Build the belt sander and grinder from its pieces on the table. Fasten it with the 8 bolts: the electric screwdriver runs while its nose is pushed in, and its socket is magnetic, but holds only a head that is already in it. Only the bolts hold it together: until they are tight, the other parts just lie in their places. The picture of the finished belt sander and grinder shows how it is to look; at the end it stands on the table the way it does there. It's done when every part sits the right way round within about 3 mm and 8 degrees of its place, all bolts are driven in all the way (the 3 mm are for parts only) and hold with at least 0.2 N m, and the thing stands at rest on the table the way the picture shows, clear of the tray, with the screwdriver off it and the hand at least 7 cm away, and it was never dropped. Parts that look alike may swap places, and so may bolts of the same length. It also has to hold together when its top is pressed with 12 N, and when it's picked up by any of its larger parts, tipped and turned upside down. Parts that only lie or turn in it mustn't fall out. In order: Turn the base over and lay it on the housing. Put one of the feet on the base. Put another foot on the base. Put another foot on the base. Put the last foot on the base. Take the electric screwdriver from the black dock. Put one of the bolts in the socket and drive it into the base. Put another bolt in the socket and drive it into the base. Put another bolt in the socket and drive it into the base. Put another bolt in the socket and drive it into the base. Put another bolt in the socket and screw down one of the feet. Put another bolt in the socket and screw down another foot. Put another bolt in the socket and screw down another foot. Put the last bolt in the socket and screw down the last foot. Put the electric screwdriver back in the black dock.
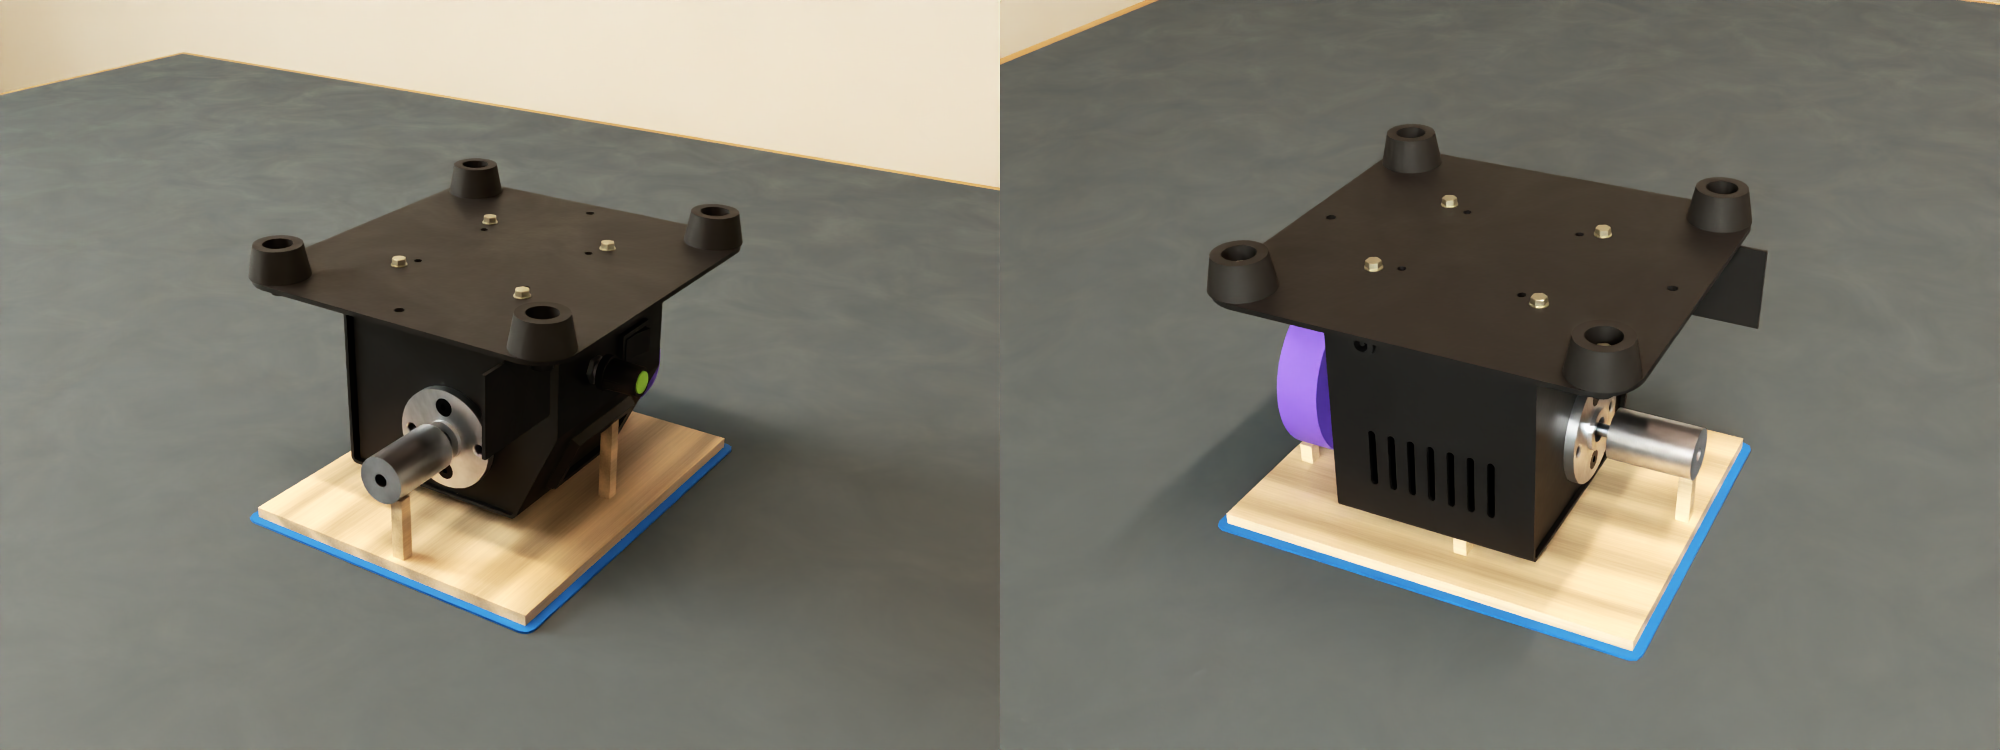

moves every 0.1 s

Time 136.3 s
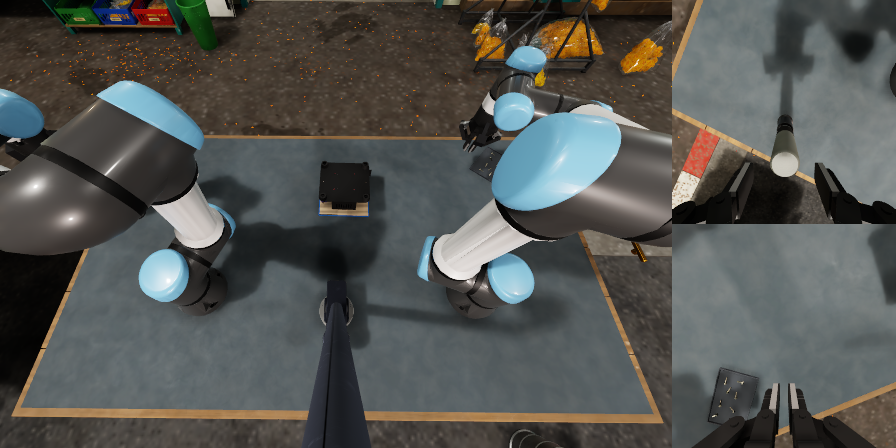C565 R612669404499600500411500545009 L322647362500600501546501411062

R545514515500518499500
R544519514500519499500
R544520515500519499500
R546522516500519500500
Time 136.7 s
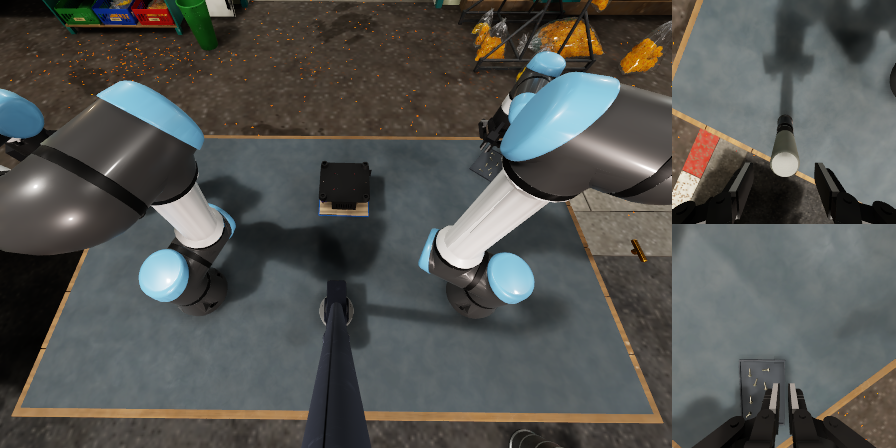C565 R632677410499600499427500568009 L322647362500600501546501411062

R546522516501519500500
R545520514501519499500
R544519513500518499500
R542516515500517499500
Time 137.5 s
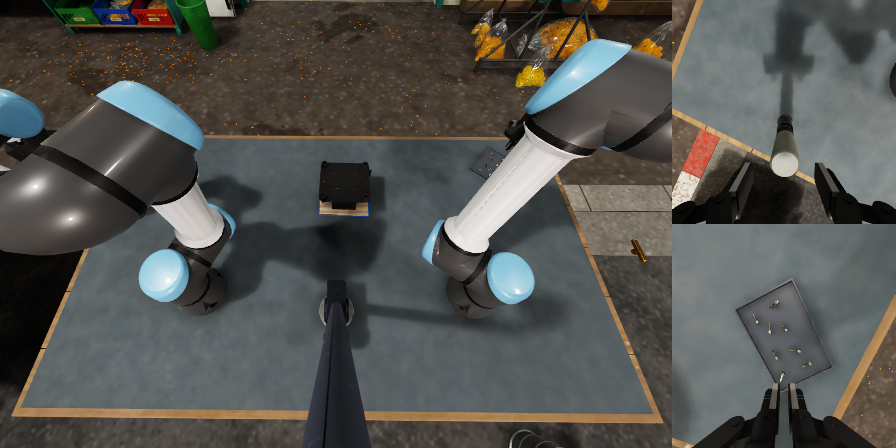C565 R662690421500600499463500593009 L322647362500600501546501411062

R502502501
hold
R500500500
hold
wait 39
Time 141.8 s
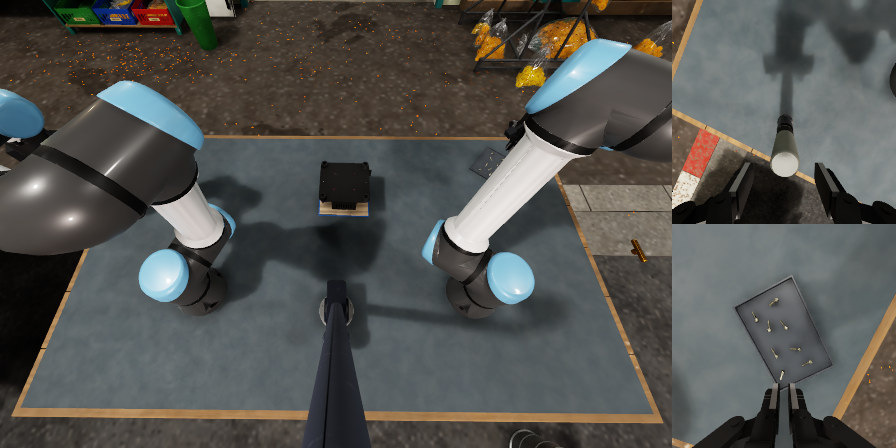C565 R663690421500600500463500593009 L322647362500600501546501411062

R499500500500501500500 L500501500
R496501498500504500500 L500506498
R493502495500509500500 L501512497
R490504493500513500500 L501517497
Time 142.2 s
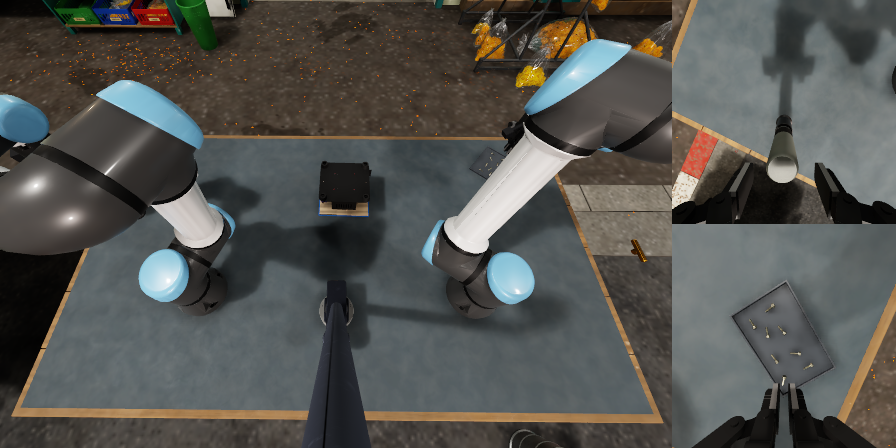C565 R660691419500600500472500596009 L322651361500600501546501411062

R488505491500516500500 L500520498
R487506491500517500500 L500521499
R487506492500517500500 L500521499
R487506492500517501500 L500518500
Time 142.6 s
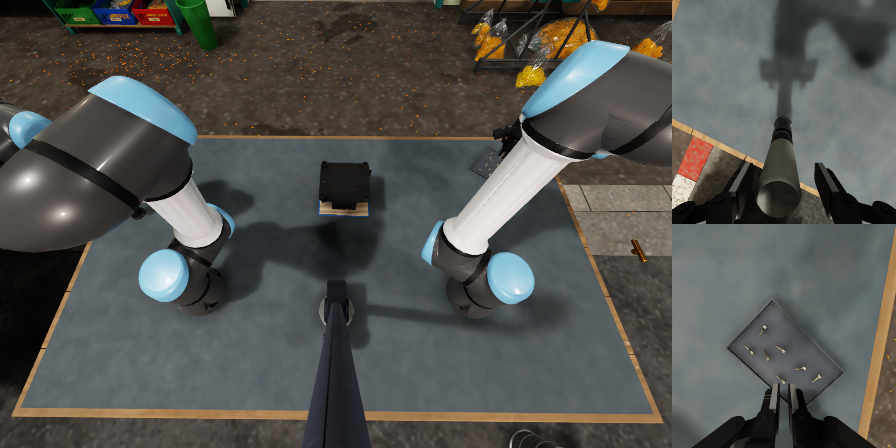C565 R655693416500600500497500600009 L322660360500600501546501411062

R487505492500518500500 L499515501500500500460
R488505491500517500500 L499509501500500500460
R488505491500517500500 L500504500500500501460
R487505491500517500500 L501501499500500501490
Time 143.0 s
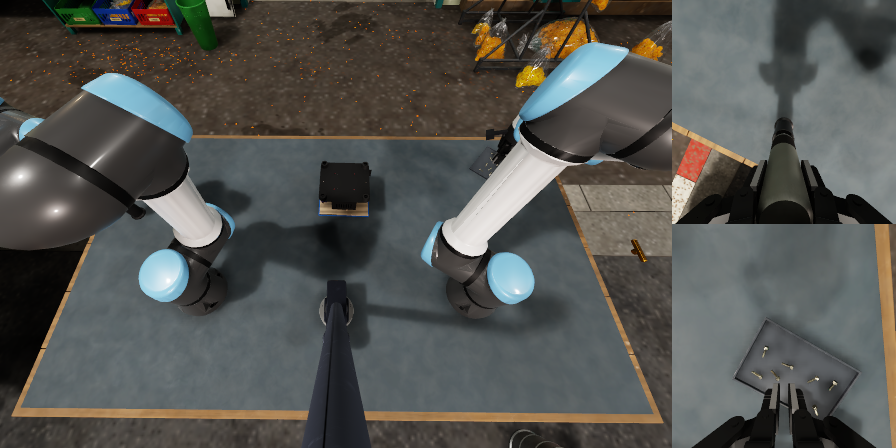C565 R650695412500600500520500598009 L322663361500600501546501411036

R486504492500517500500 L500501499500500500490
R487505492500517500500 L500501499500500500490
R487505491500517500500
R489504492500515500500
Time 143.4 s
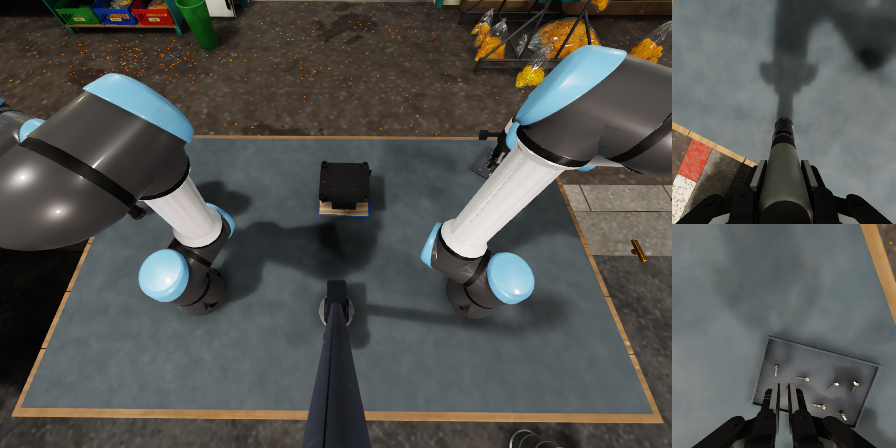C565 R644697408500600500547500588009 L322663361499600502546502411036

R492503494500511501500
R496502497500506501500
hold
hold
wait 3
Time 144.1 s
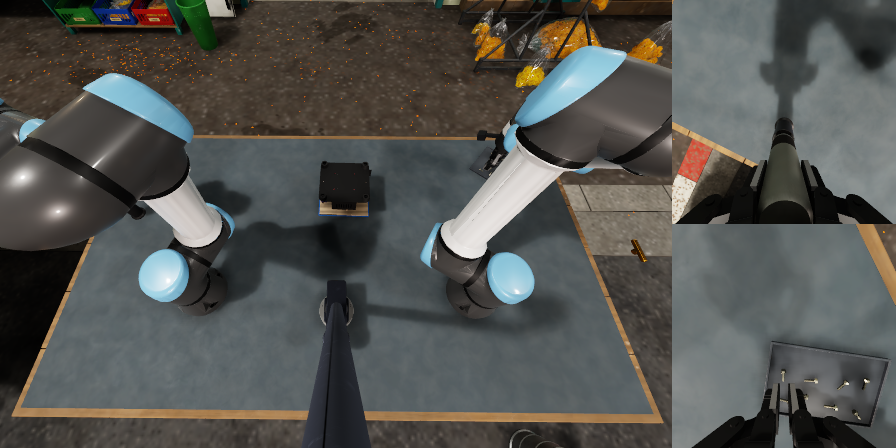C565 R642698407499600500554500584009 L322663361499600502546502411036

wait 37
R500502500500502500500
R500504500500504500500
R500504499500505500500
R501503499500505499500
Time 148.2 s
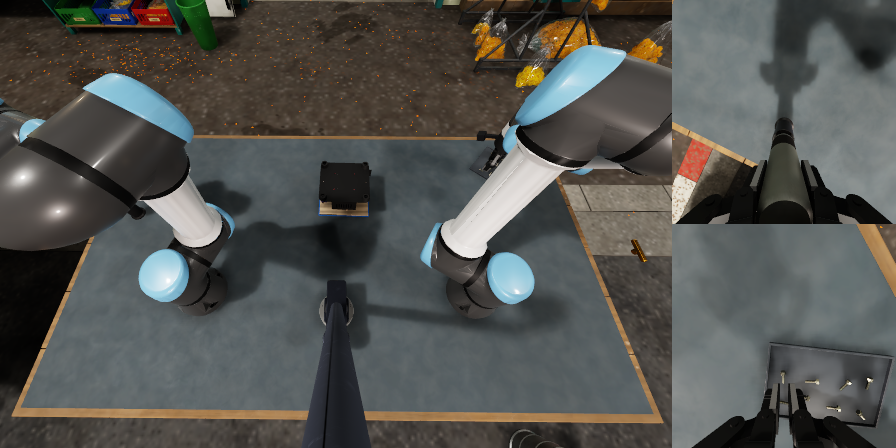C565 R642699407499600500558500581009 L322663361499600502546502411036

R501503499500505499500
R501504499500504500500
R500503499500504500500
R500503499500504500500
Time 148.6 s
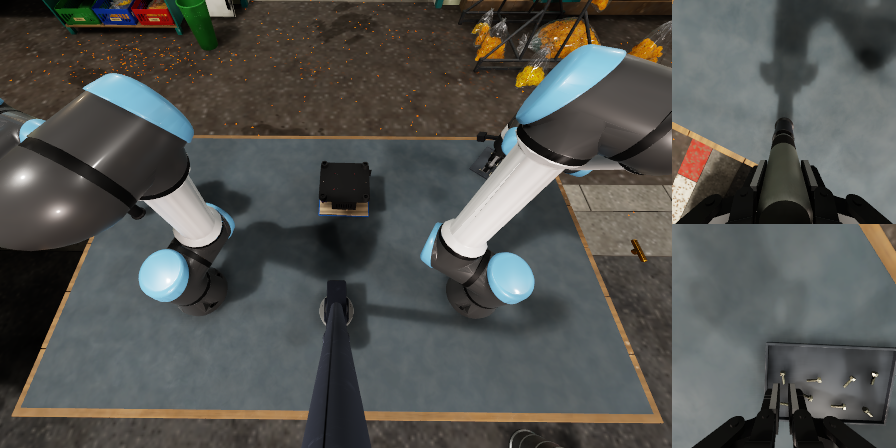C565 R642701406500600500563500577009 L322663361499600502546502411036

R500503500
R500502500500501500500
R500502500
hold
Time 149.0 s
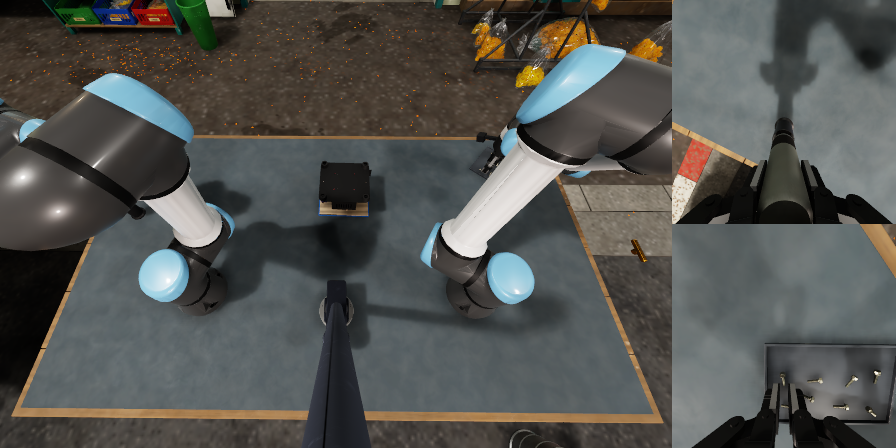C565 R643702406500600500565500576009 L322663361499600502546502411036

R500502499
R500501500
R500502500
hold
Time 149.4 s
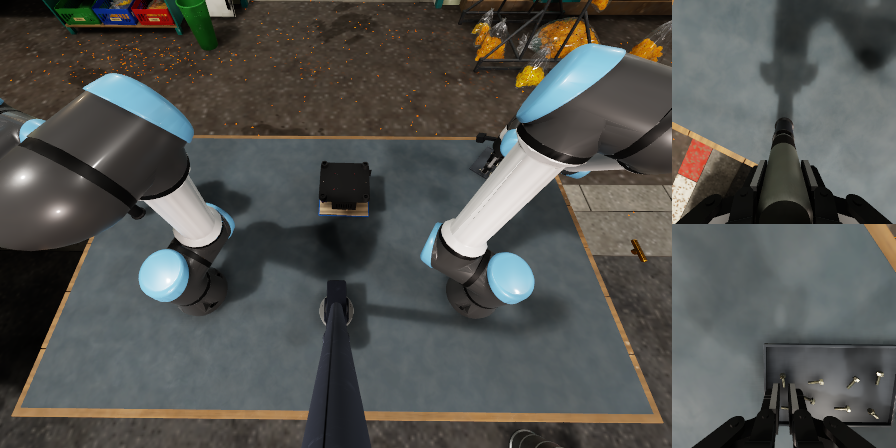C565 R643702406500600500565500576009 L322663361499600502546502411036

R500501501
R500501501
hold
R500501499
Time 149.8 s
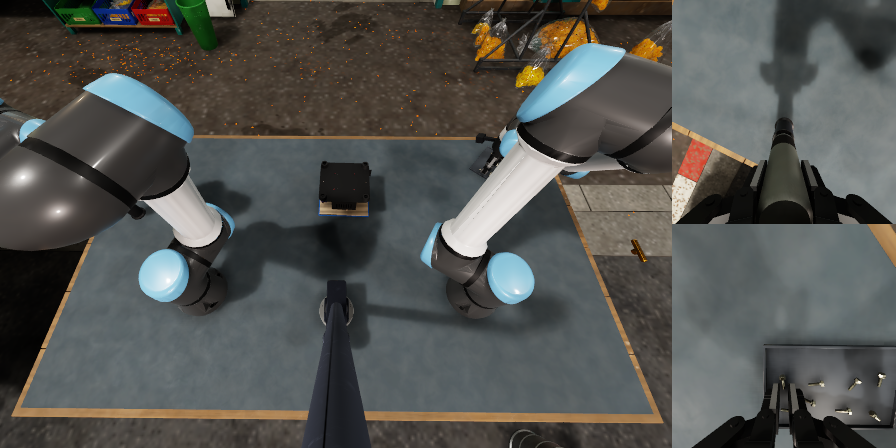C565 R642703406500600500565500576009 L322663361499600502546502411036

hold
R500501500
hold
R500502500
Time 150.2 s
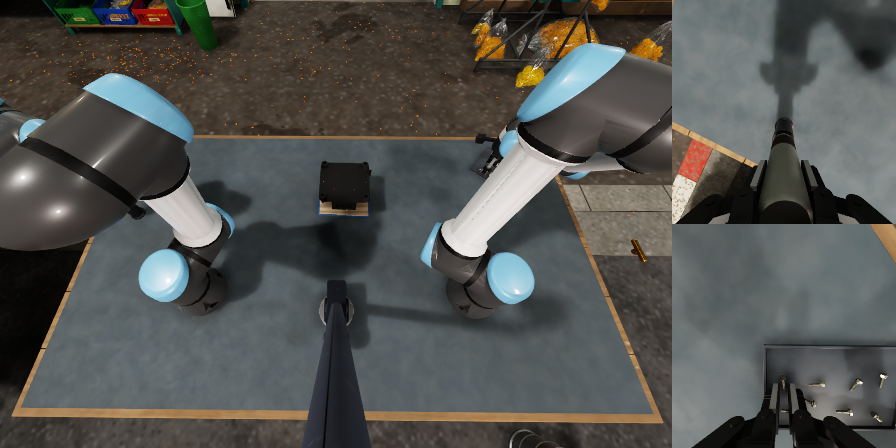C565 R642704406500600500565500576009 L322663361499600502546502411036

R500502500
R500502500
R500500500500500500497 L500500500500500500500
hold
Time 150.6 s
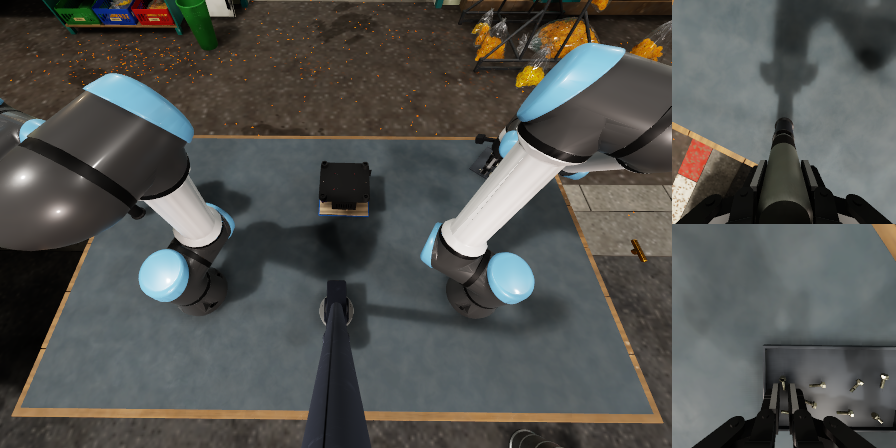C565 R643704406500600500565500576004 L322663361499600502546502411036

R500500500500500500505
hold
R500500500500500500497
hold
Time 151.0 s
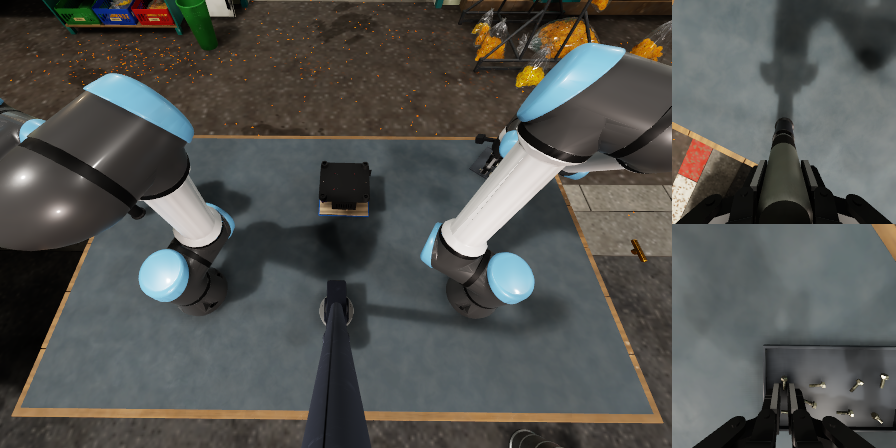C565 R642704406500600500565500576004 L322663361499600502546502411036

R500500500500500500505
R501500500500500500495 L500499500
L500493500
R500500500 L501484500
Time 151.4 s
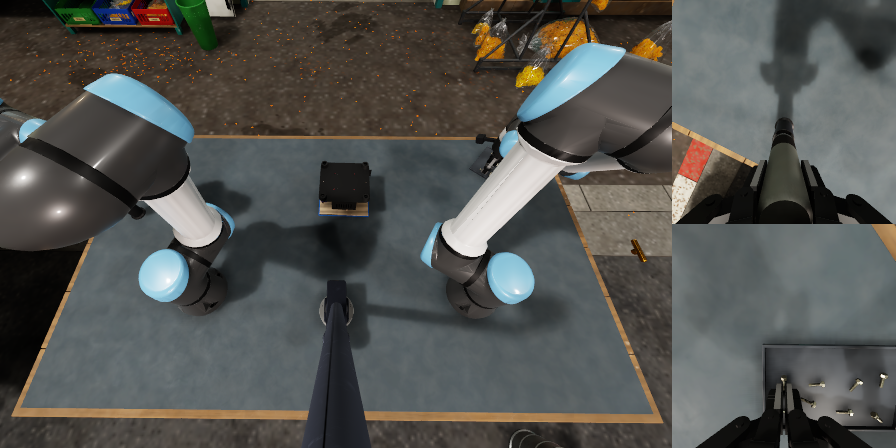C565 R643704406500600500565500576002 L322662361499600502546502411035

L501475500
L500469501
L499467501
L499467500
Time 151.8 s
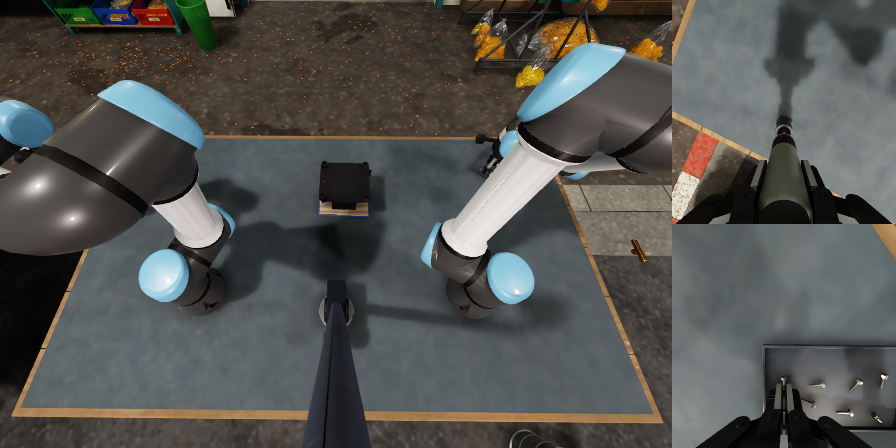C565 R643704406500600500565500576002 L322650361499600502546502411035

L500468500
L500471500
L500478499
L500486499
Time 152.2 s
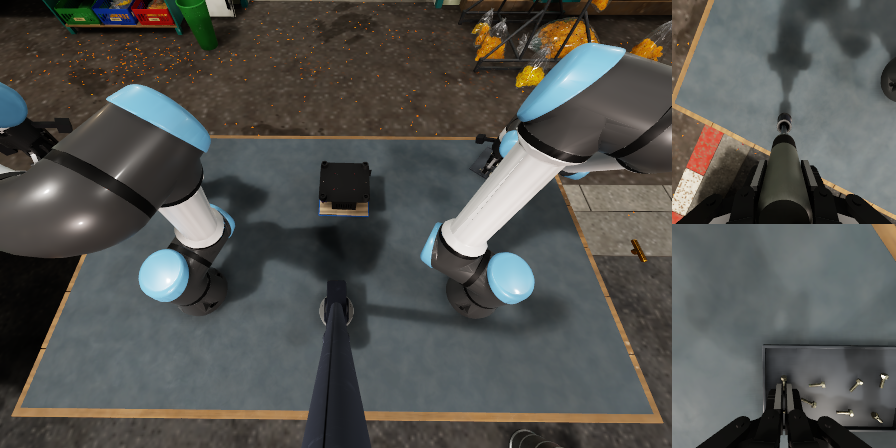C565 R643704406500600500565500576002 L322639361499600502546502411035

L500493500
hold
hold
hold
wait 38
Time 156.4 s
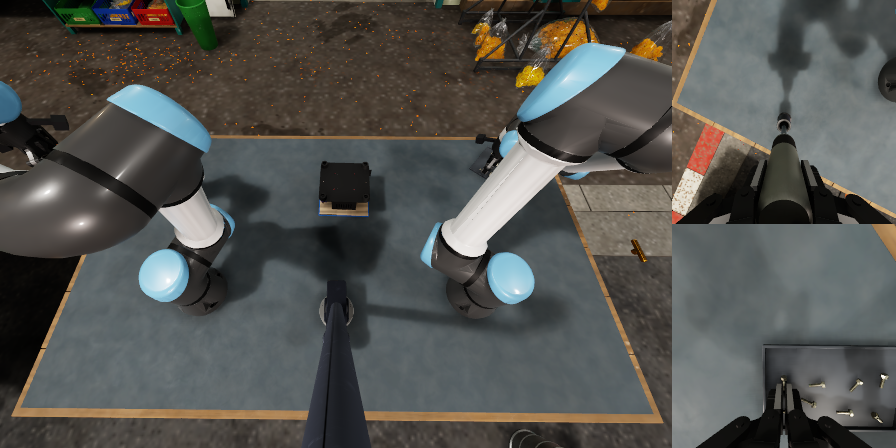C565 R643704406500600500565500576002 L322637361499600502546502411035

R500496500 L502494501
R501491501 L506486501
R498486500500499501500 L517481503
R494485498499498504500 L531480505
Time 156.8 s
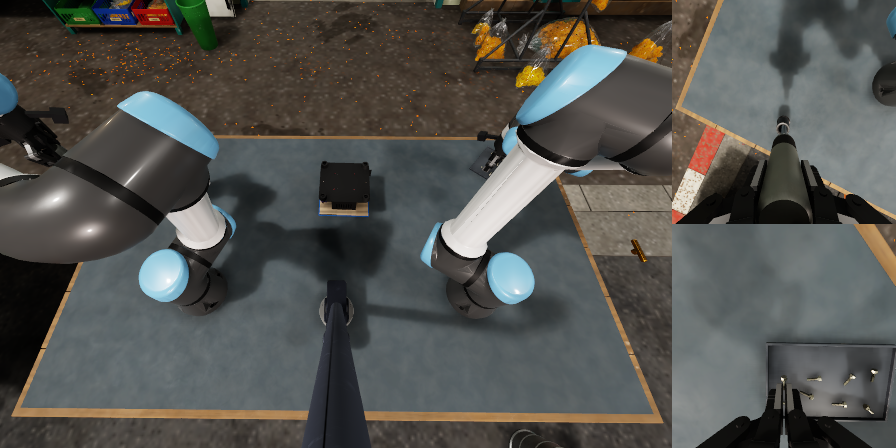C565 R642699406499600500564501576002 L328632362499600502546502411035

R489485498498496506500 L542484506
R485487497498494508500 L547491507
R481490496498493509500 L550497507
R480494496498493511500 L553500505
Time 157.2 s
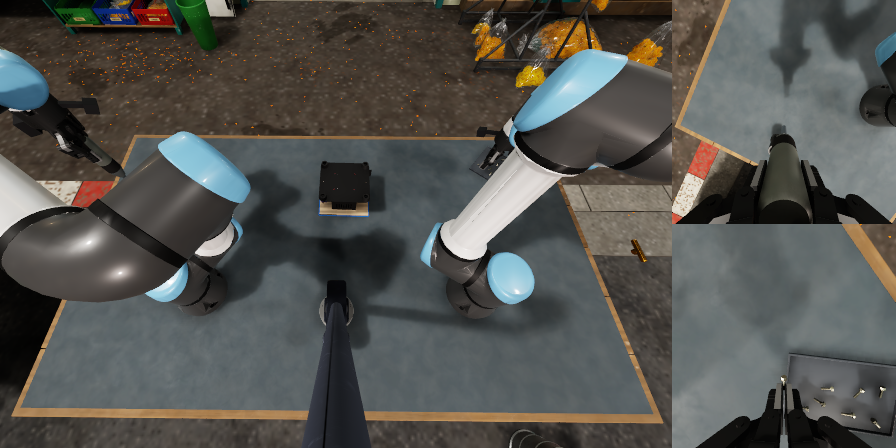C565 R635694405488599497557510582002 L348629364499600502546502411035

R479497496498492512500 L554500504
R479498496498492512500 L553500505
R479497495498492511500 L552499506
R479496495498492512500 L554497505
